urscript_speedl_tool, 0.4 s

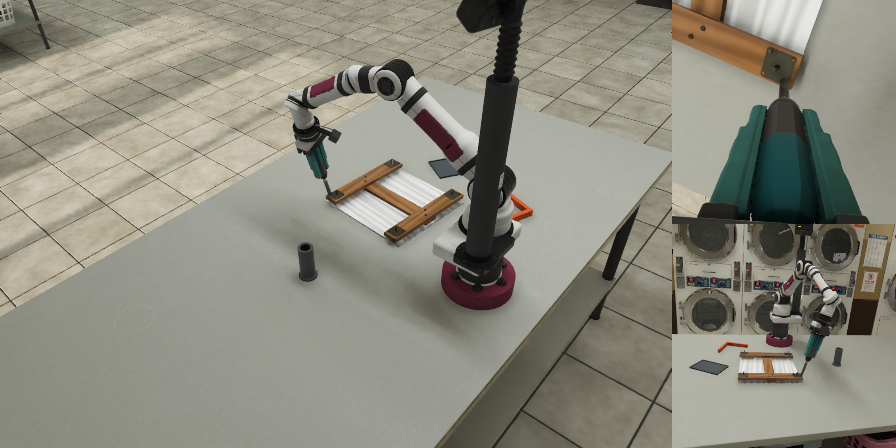R -81 840 1294, 16 96 25, -54 29 -79, 27. Camera 975, -3 62 78, 100 5 0

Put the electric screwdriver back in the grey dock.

speedl(in_tool([0.000, 0.029, 0.000, 0.27, 0.00, 0.00]), a=5)
rq_move(255)
